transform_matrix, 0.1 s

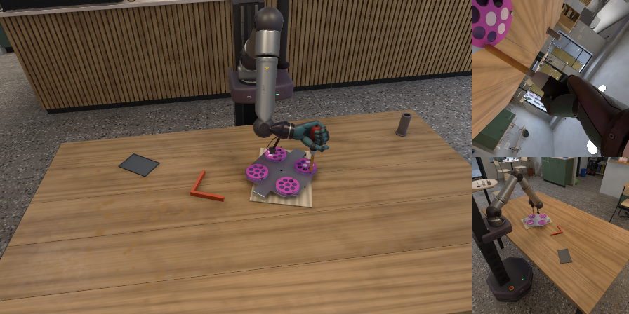R 584 194 185, 76 64 -15, -65 76 -4, 0, tips 36 62 103, 20 35 72, 5 34 71, -9 31 65, -22 30 61. Base. Camera 1455 -187 877, -78 5 -62, 10 99 -4
matrix: -0.090 -0.649 0.755 0.584 -0.132 0.760 0.637 0.194 -0.987 -0.043 -0.154 0.185; gripper: 0.000; thumb: 0.036 0.062 0.103; index: 0.020 0.035 0.072; middle: 0.005 0.034 0.071; ring: -0.009 0.031 0.065; little: -0.022 0.030 0.061
base: 0.000 0.000 0.000

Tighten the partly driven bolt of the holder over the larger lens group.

matrix: -0.093 -0.649 0.755 0.585 -0.136 0.759 0.636 0.194 -0.986 -0.043 -0.159 0.181; thumb: 0.035 0.064 0.102; index: 0.020 0.047 0.056; middle: 0.006 0.044 0.058; ring: -0.010 0.041 0.051; little: -0.020 0.040 0.050
